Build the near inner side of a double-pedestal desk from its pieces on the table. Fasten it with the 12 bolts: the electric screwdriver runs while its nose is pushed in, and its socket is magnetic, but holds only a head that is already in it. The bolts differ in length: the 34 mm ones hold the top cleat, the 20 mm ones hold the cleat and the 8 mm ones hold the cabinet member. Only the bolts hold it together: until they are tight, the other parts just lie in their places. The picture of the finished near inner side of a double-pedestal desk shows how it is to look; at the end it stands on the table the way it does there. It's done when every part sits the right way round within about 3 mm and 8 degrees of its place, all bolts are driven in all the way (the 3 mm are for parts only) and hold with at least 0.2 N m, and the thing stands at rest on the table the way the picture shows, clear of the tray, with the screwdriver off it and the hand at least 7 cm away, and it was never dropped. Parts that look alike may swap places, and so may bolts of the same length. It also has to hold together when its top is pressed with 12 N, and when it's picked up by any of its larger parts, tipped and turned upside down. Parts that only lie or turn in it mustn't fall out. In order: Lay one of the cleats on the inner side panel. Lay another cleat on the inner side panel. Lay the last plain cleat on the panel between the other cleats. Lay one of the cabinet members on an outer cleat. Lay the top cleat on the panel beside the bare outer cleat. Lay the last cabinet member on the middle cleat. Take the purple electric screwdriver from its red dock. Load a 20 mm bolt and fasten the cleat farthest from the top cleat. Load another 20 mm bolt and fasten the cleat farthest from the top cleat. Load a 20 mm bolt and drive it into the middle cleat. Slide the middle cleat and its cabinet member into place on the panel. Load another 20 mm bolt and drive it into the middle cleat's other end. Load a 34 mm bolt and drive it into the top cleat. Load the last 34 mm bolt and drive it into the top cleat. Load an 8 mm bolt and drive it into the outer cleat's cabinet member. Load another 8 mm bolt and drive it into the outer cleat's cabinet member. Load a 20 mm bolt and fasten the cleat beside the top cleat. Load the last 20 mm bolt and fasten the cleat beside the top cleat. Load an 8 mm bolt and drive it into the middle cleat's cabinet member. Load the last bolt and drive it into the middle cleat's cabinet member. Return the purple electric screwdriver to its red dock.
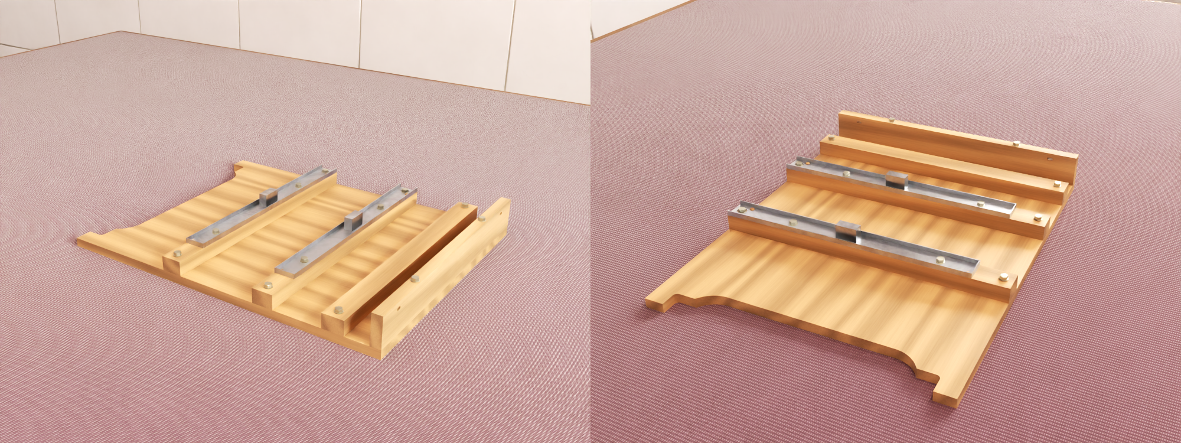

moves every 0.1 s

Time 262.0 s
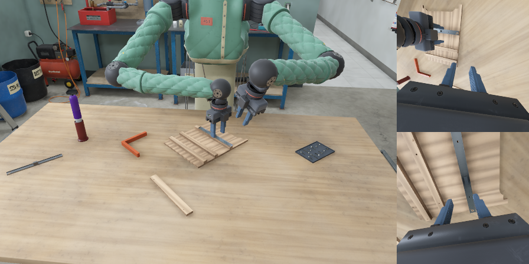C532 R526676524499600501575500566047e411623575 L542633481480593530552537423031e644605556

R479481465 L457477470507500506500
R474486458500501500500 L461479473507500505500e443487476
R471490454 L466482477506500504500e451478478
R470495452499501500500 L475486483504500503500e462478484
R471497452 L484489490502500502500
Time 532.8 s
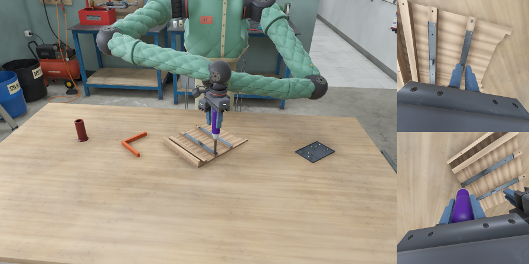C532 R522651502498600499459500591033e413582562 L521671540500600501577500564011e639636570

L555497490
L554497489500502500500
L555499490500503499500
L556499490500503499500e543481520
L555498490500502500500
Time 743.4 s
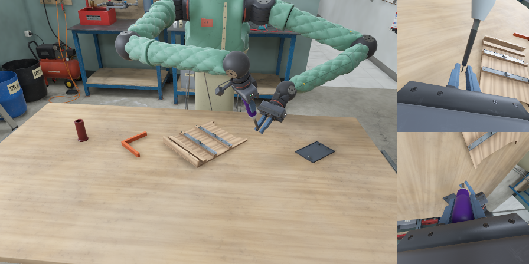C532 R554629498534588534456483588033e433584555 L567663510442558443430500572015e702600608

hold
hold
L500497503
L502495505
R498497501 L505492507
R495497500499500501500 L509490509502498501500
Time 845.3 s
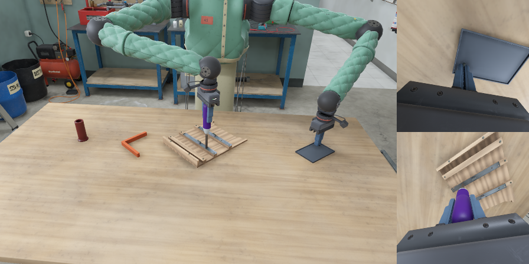C532 R514651512498600499459500591033e402573566 L640690526500600500417500444002e710586619

hold
hold
hold
hold
hold
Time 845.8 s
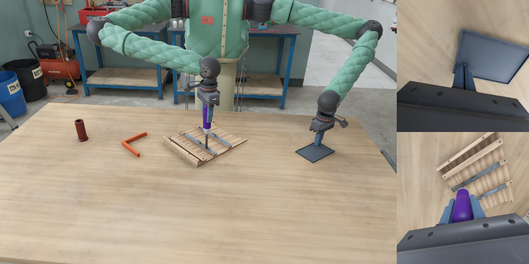C532 R514651512498600499459500591033e402573566 L640690526500600500417500444002e710586619

hold
hold
hold
hold
hold
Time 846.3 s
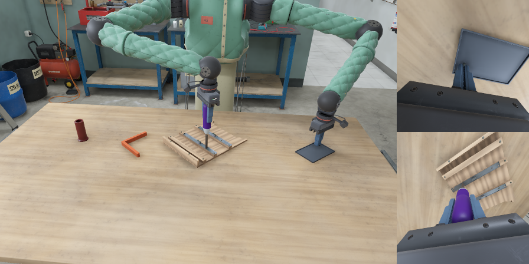C532 R514651512498600499459500591033e402573566 L640690526500600500417500444002e710586619

hold
hold
hold
hold
hold
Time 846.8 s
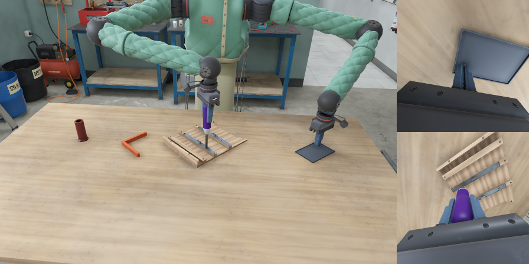C532 R514651512498600499459500591033e402573566 L640690526500600500417500444002e710586619

hold
hold
hold
hold
hold
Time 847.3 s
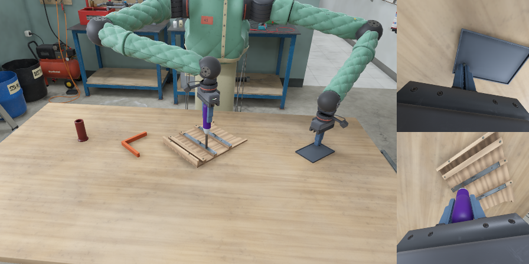C532 R514651512498600499459500591033e402573566 L640690526500600500417500444002e710586619

hold
hold
hold
hold
hold
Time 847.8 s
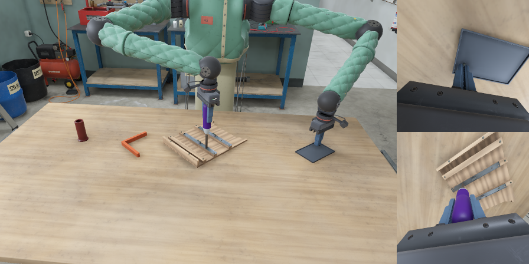C532 R514651512498600499459500591033e402573566 L640690526500600500417500444002e710586619

hold
hold
hold
hold
hold
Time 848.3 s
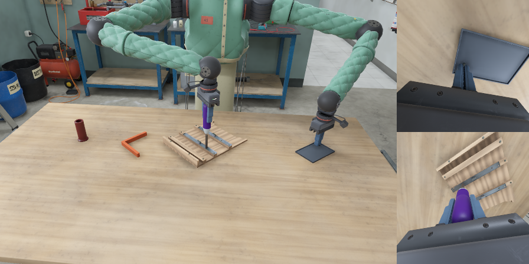C532 R514651512498600499459500591033e402573566 L640690526500600500417500444002e710586619

hold
hold
hold
hold
hold
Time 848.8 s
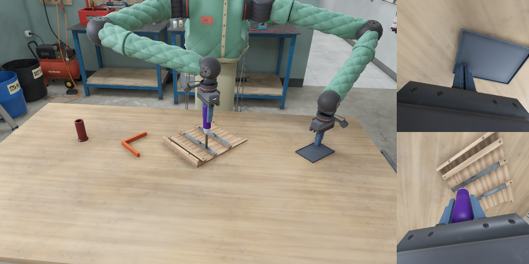C532 R514651512498600499459500591033e402573566 L640690526500600500417500444002e710586619

hold
hold
hold
hold
hold
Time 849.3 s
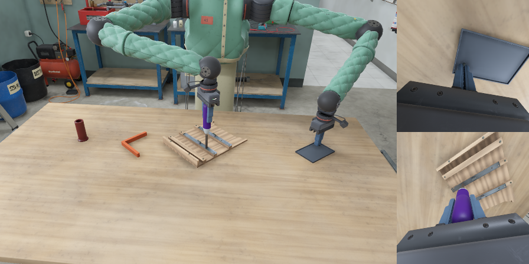C532 R514651512498600499459500591033e402573566 L640690526500600500417500444002e710586619

hold
hold
hold
hold
hold
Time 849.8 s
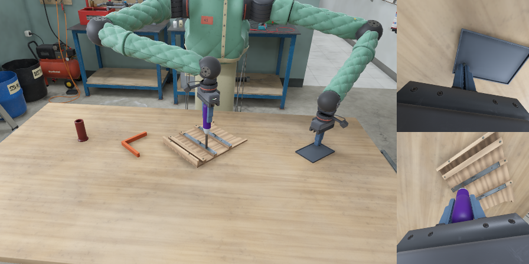C532 R514651512498600499459500591033e402573566 L640690526500600500417500444002e710586619

L499498501
R499503502 L499495501
R499501501 L497490500499501501500
R500500500500500500500 L493483499498504502500
R501499498502500501500 L488477498496508503500
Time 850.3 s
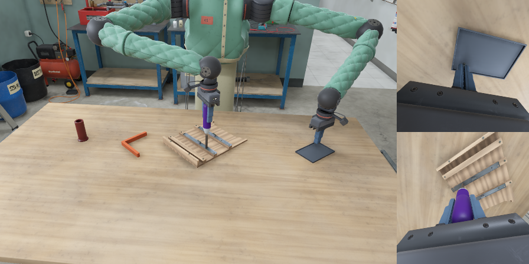C532 R514650512498600500459499591033e402573566 L638686525498600498415497447002e711585620

R502499495504500502500 L481471496494514504500
R504499491506500503500 L472468495491519506500
R505500488508500504500 L462469493488523507500e499495496
R506501486509500505500 L455474492486525507500
R506502485511501505500 L449479490484527507500
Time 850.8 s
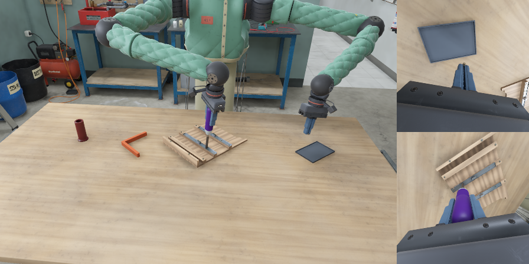C532 R516650507491599515459483590033e412573561 L623673522486598484404482479002e712581621

R506503484511500505500 L446487491483527506500
R507503485510500505500 L444491490481527505500
R506502486509500505500 L443493490480527504500
R506500487508500504500 L444492490479526503500e486512476
R505496488507500503500 L444491490478524502500
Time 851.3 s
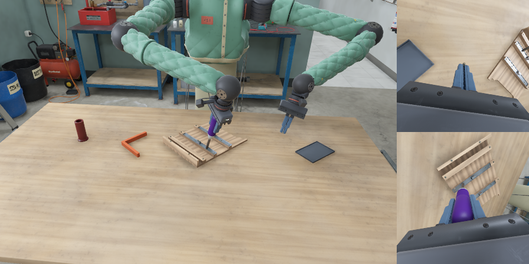C532 R520652498482591536463459583033e430576555 L592668515464586463410478539002e707586613

R505489490505500503500 L446490490478522501500
R508482491503500500500 L449490491478521500500
R513475492501501496500 L457490493481517500500
R519469494500502491500 L466491495485513500500
R527463497499503485500 L476492497489510500500
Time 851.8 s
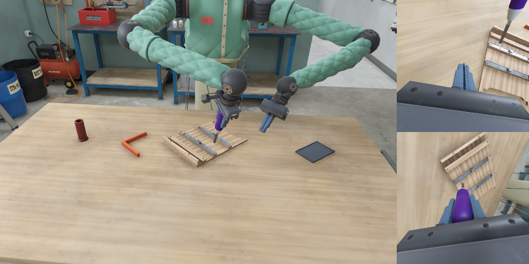C532 R528641493489591540461459583033e437573553 L570663511450571451428496569002e701592604

R533462500498504480500 L486494499493506500500
R537461502498505477500 L493496500
R537463504498505477500
R534469505498504479500
R528478505498504484500
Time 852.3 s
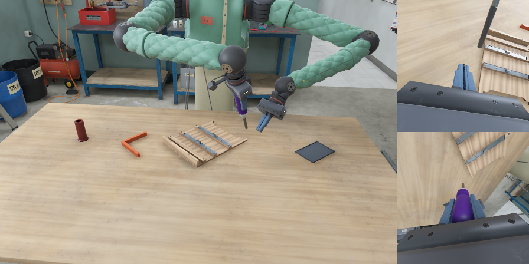C532 R545625494524590536456477587033e432576554 L567662510448569450430499572002e700593603

R518489504499503490500
R511495504500501494500
R505499503500500497500
hold
R499499502
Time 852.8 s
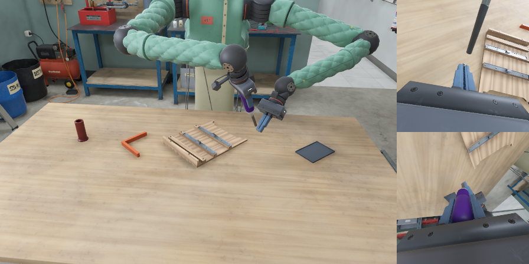C532 R551623495534588534456483588033e432579555 L567662510448569450430499571002e700593603

hold
hold
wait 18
R500498502
R501500502
R503503503
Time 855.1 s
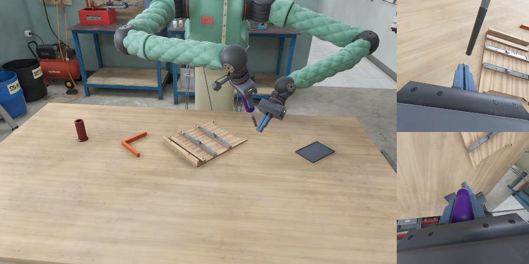C532 R551623495534588534456483588033e432579554 L567662510448569450430499571002e700593603

R504505504e510504498
R504506505500500499500
R503505505
R502504504
R501504504 L499498502
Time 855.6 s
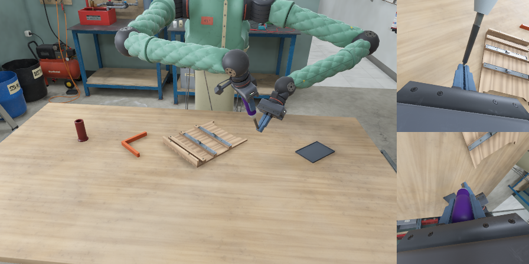C532 R554627497534588534456483588033e433580554 L567662510448569450430499571002e700594603

R501503504
R501503503
R502503503
R502504503
R502503503 L498496500499500500500
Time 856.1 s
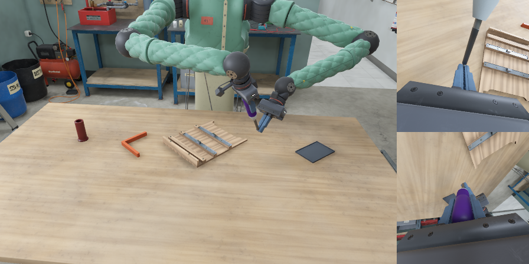C532 R554629497534587535455482588033e433581554 L568663511448570450430499571002e700594603

R501502503
hold
hold
R500499502
R500498502
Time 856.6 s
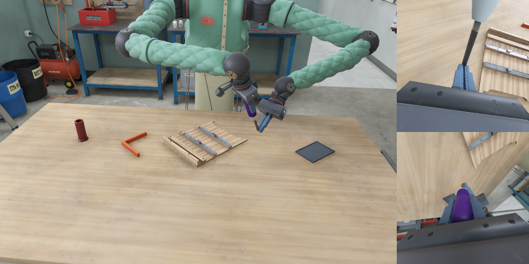C532 R554629497534588534456483588033e433582554 L568663510449570450430500571002e700594603

R499497501 L498496501
R499496501
hold
R499497501
hold
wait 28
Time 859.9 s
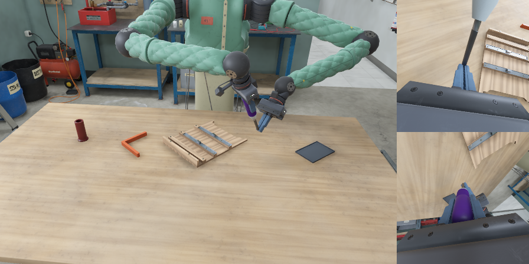C532 R554629497534587535455482588033e433581554 L568662510448569450430500571002e700594603

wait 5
L499498501500500500514
L499499501500500500510
hold
hold
R499497502
hold
hold
R499497501 L500497502
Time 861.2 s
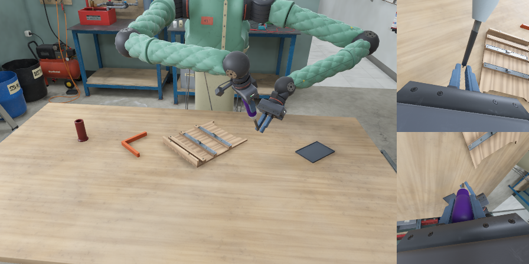C532 R554629497534587534456483588033e433581555 L568663510448569450430499571012e700594603

L502494504
R498496501 L505491507501500499500
R495496502499500500500 L509488509502500497500
R489496506498500501500 L513487509506500493500
R482497510498500503500 L517488508512500488500
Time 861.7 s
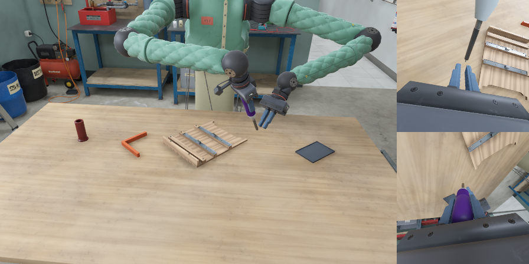C532 R552628498533588533456484588033e431581555 L572659513452574453430500571012e702589605

R473499515497500504500 L520491505518500482500
R465501520495500505500 L523495503524500475500
R457503525493500507500 L522497502526500473500e473483457
R453504529493500508500 L520497501525500475500
R452506531493500508500 L517496501520500480500
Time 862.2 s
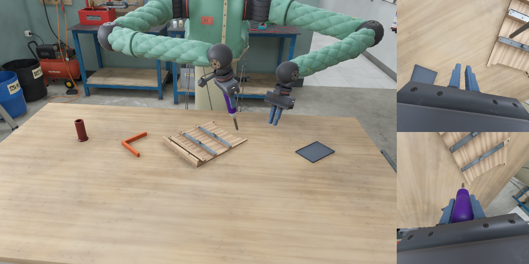C532 R534631508524594524457488590033e412576561 L583656514485598486430500571012e695580591

R453507531492500508500 L512497502514500485500
R453506531492499508500e463491519 L507498502508500491500
R452506532493499508500
R452506531493500508500
R453506530492500508500
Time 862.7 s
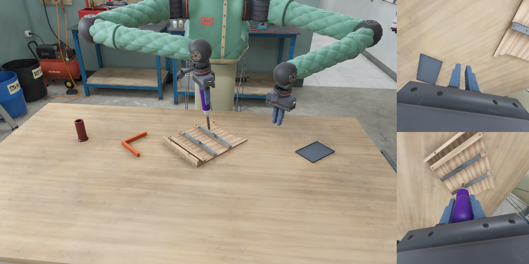C532 R510635524510599510458495591033e390571573 L587656515499600500430500571012e690579585

R457506528493500508500
R464506524495500506500e478496517
R473508518496500505500 Le495500495
R481509513497500504500e490503509 L500499500
R489506507 Le494496494
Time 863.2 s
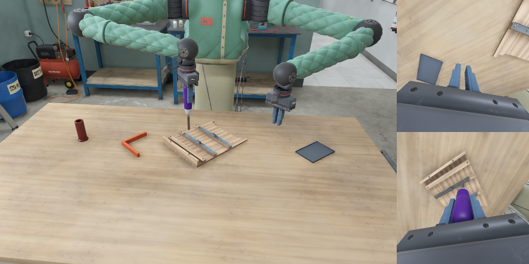C532 R493640535499600499458500591033e377568583 L586656514499600500430500571012e690577585

R494510505e500510500
R498506501 Le496507496
R500500500e504502497
R500499501
hold
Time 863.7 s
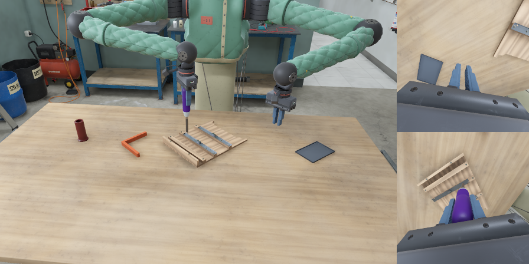C532 R492643535499600500458500591033e377571584 L586656514499600500430500571012e690578585

hold
hold
R499498501
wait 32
R500500502
R501502502
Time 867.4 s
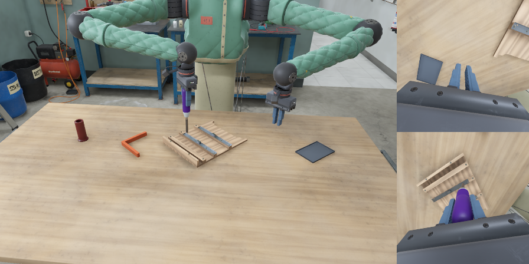C532 R492644536499600500458500591033e377571584 L586656514499600500430500571012e690578585

R501504502
R501504502
R500503502
hold
R499499501
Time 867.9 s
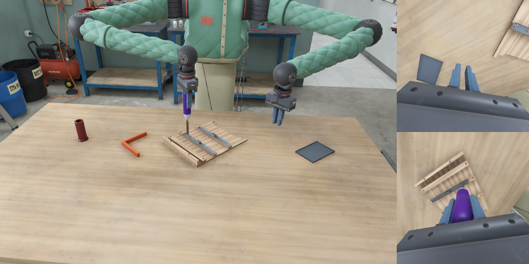C532 R492647536499600500458500591033e377572583 L586656514499600500430500571012e690578585

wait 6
R499498502
R499500502
R500501502
R500500501
hold
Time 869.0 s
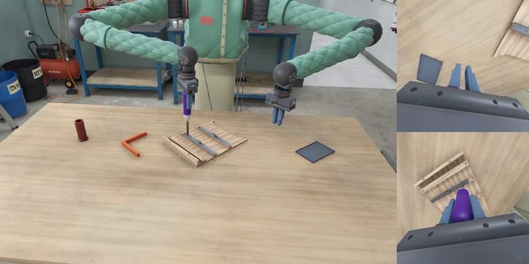C532 R492648536499600500458500591033e377573583 L586656514499600500430500571012e690578585

R499499501499500500500
hold
hold
hold
hold
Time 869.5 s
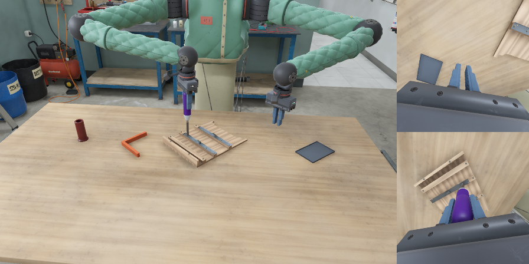C532 R492648536499600499458500591033e377573583 L586656514499600500430500571012e690578585

hold
R499499501
R499502501
R499504501
R499504501
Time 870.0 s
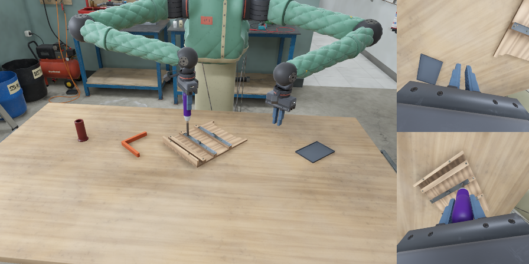C532 R492649536499600499458500591033e377574584 L586656514499600500430500571012e690578585

R499504501
hold
hold
hold
hold
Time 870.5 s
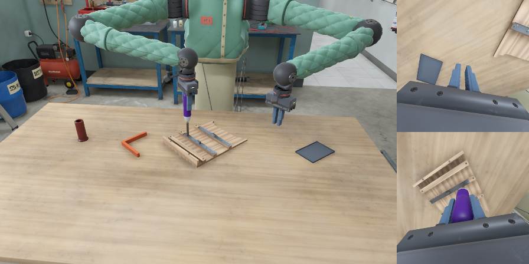C532 R492650536499600500458500591033e377574583 L586656514499600500430500571012e690578585

hold
hold
R499502501e502520501
R499503501
hold
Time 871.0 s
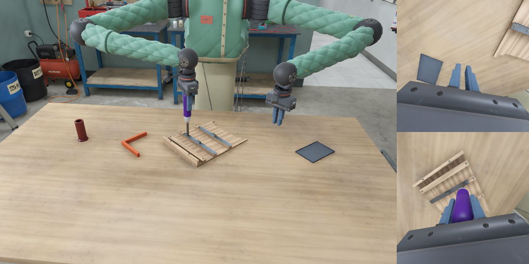C532 R492650536499600499458500591033e377578584 L586656514500600500430500571012e690578585

hold
hold
R499502501
R499503501
hold
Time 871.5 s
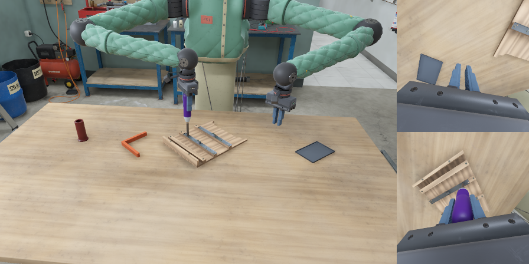C532 R492650536499600500458500591033e377578584 L586656514499600500430500571012e690578585

hold
hold
R499503501
hold
hold
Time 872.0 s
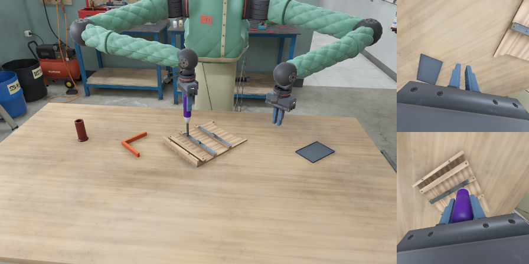C532 R492651536499600500458500591033e377579584 L586656514499600500430500571012e690578585

R499503502
hold
R499503501
hold
R499503501
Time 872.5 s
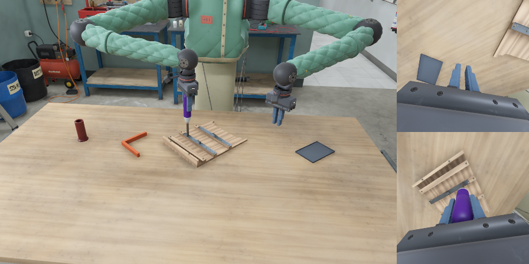C532 R492651536499600500458500591033e377579584 L586656514499600500430500571012e690578585

hold
hold
hold
hold
hold
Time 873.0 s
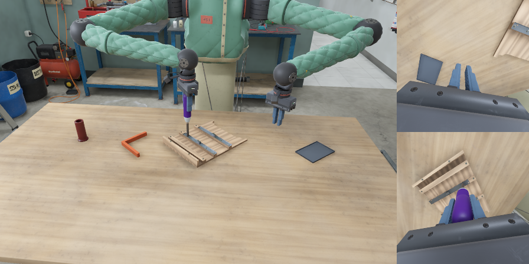C532 R492651536498600500458500591033e377579584 L586656514499600500430500571012e690578585

hold
hold
R499504501
hold
R499503501
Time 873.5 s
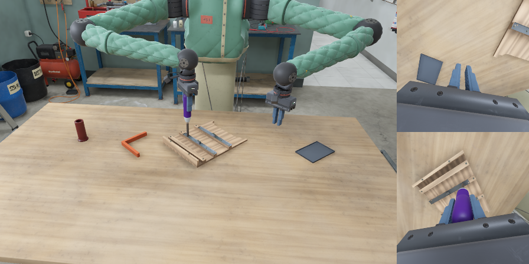C532 R492651536498600500458500591033e378579584 L586656514499600500430500571012e690578585

hold
hold
hold
hold
hold
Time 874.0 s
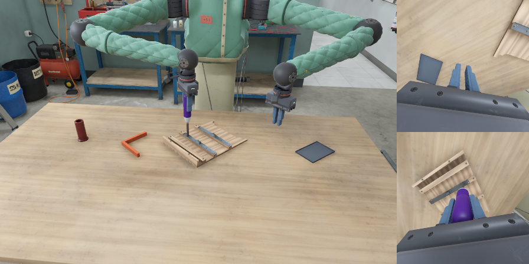C532 R492651536498600500458500591033e378579584 L586656514499600500430500571012e690578585

hold
hold
hold
hold
hold
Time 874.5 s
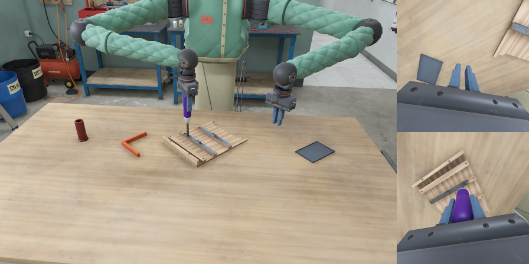C532 R492651536498600500458500591033e378579584 L586656514499600500430500571012e690578585

hold
hold
hold
hold
hold
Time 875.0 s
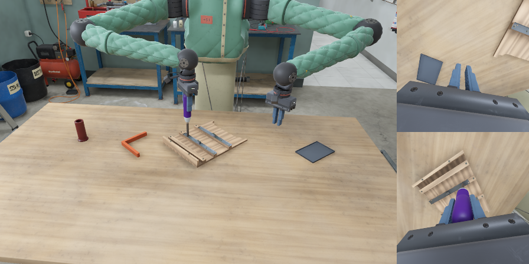C532 R492651536498600500458500591033e378579584 L586656514499600500430500571012e690578585

hold
hold
hold
hold
hold
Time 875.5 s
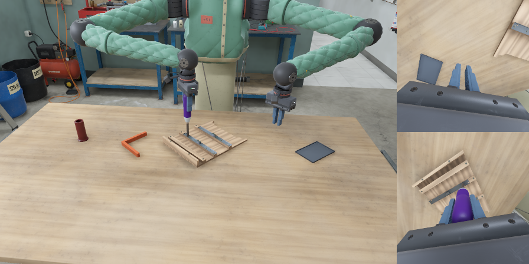C532 R492651536498600500458500591033e378579584 L586656514499600500430500571012e690578585

hold
hold
hold
hold
hold
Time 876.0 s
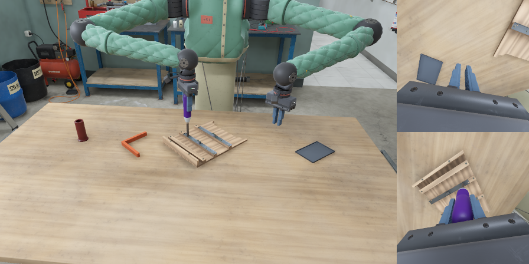C532 R492651536498600500458500591033e378579584 L586656514499600500430500571012e690578585

hold
hold
hold
hold
hold
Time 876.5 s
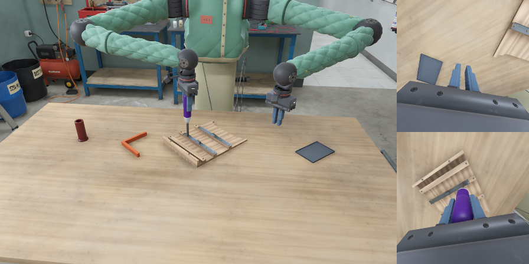C532 R492651536498600500458500591033e378579584 L586656514499600500430500571012e690578585

hold
hold
hold
hold
hold
